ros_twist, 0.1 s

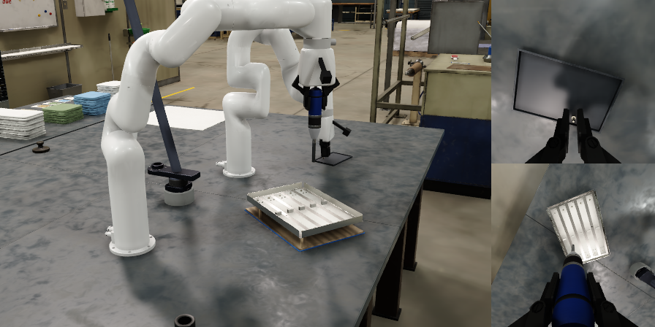R 452 50 1127, 0 -1 -100, -82 -57 0, 38. L 314 618 801, 7 4 -100, 1 -100 -3, 11. Camera 911 -1338 1432, -42 85 -32, 90 44 -1

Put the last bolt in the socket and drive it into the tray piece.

right_twist: {linear: {x: 0.000, y: 0.000, z: 0.000}, angular: {x: 0.00, y: 0.00, z: 0.00}}
right_gripper: {position: 0.001}
left_twist: {linear: {x: 0.001, y: 0.000, z: 0.000}, angular: {x: 0.00, y: 0.00, z: 0.00}}
left_gripper: {position: 0.011}
